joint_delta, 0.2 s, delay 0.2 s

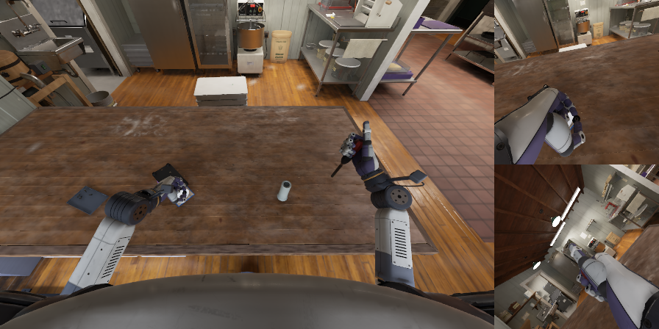R joints -8 18 22 112 109 -37 13, 513 -293 333, 44 87 21, 87 -47 16, 0, tips 68 94 80, 22 40 75, 5 33 60, -12 30 58, -27 40 69. L joints -17 30 1 132 28 -66 44, 425 234 132, 13 -41 -90, -97 -26 -2, 4, tips 18 -33 106, 18 -60 107, 6 -44 69, -10 -41 61, -21 -40 55. Torso joints 752. Base. Head 0 52. Camera 125 0 697, 61 0 -79, 0 -100 0

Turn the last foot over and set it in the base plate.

R500502499501498501502500t497502500i500500497m500502496r500501497l500501499 L432443621429558639537497t500499500i500503498m500500499r500500500l500500500 B500500500 E500500
